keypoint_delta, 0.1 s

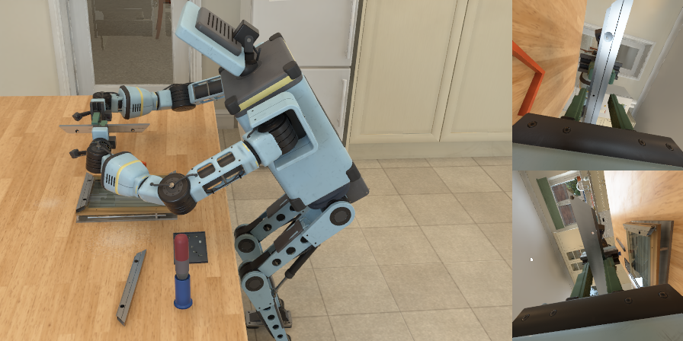R -518 865 1854, 12 0 -99, 0 100 0, 23. L -481 864 1828, -12 -1 99, 0 -100 -1, 40. Base. Camera 1043, 2 48 88, 100 -4 0

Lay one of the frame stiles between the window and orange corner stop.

R500500500500523500500477500 L500500502500501500500501500 B500500500
